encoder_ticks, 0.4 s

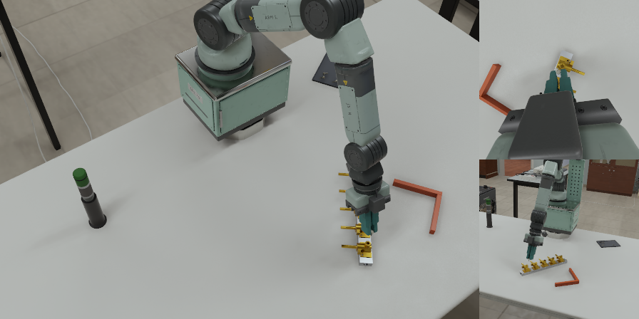R joints -13 52 -9 102 3 6 14, 563 14 95, 36 -6 -93, -14 -99 0, 8. Camera 962 -648 1276, -50 35 -79, 57 82 0
1900,2640,1950,3211,2083,2112,2209,8

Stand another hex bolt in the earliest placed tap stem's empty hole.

1911,2665,1952,3205,2085,2077,2210,0
